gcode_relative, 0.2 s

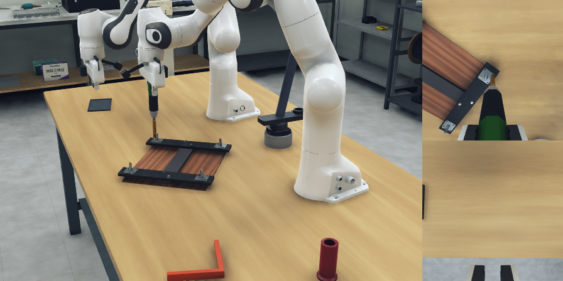R 559 -431 170, 0 0 -100, 0 100 0, 16. L 412 -163 209, 3 1 -100, 0 -100 -1, 30. Camera 908 1616 789, -34 -86 -39, -93 38 -1

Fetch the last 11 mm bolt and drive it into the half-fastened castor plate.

T2 G91 G1 X0.3 Y-0.3 Z-4.9 A0.0 B0.0 C0.0 S0.2
